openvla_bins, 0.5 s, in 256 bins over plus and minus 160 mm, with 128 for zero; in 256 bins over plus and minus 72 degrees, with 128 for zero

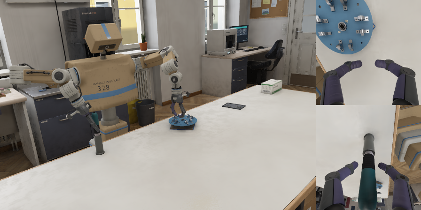R -319 112 1320, 43 79 44, -41 -26 87, 49, tips 0 -34 146, 0 33 146. L 120 70 1520, 8 95 32, 52 23 -82, 27, tips 0 22 130, 0 -21 131. Base. Camera 643, -7 -95 -31

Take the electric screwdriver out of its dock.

128 128 128 128 128 128 72 128 134 128 128 122 127 128 128 128 128 128 128 55 128 128 128 128 128 128 128 128 128
